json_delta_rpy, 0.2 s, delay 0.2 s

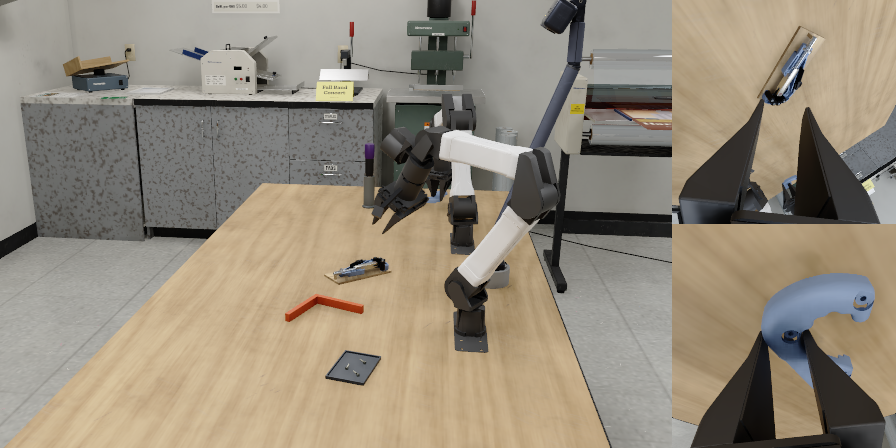R 138 -651 46, -10 -14 -99, 87 -50 -1, 27. L 270 180 198, 34 -44 -83, 75 -40 52, 30. Camera 153 1757 693, 13 -95 -30, -99 -14 0

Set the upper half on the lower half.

{"right": {"position": {"x": 25.6, "y": 17.5, "z": 5.9}, "rotation": {"roll": 0.0, "pitch": -0.1, "yaw": 6.4}, "grip": 0.30}}
